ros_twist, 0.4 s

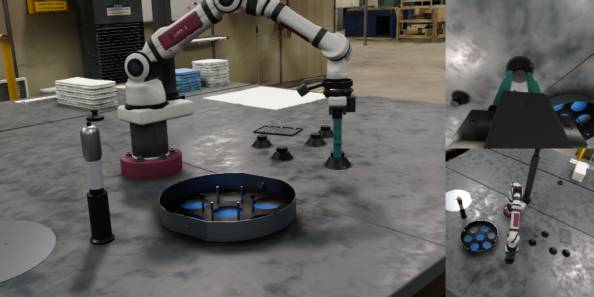R 452 239 84, 1 1 -100, 61 -80 0, 30. Camera 1169 -741 435, -73 63 -27, 66 75 -5

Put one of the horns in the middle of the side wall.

twist: {linear: {x: -0.042, y: -0.229, z: 0.034}, angular: {x: -0.02, y: 0.01, z: 0.42}}
gripper: {position: 0.000}
